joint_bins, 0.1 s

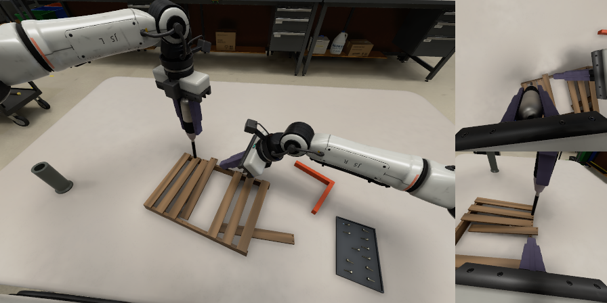R joints 67 29 -85 94 -104 42 -11, 510 59 41, 22 65 -72, 95 -31 1, 0. L joints 98 29 -94 79 -84 90 26, 545 159 160, 4 -1 -100, -40 -92 -1, 36. Torso joints 303. Base. Head 6 48. Camera 147 9 511, 67 7 -74, 11 -99 0

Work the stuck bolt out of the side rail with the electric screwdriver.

128 128 128 128 128 128 128 0 128 128 128 128 128 128 128 1 128 128 128 128 128 128
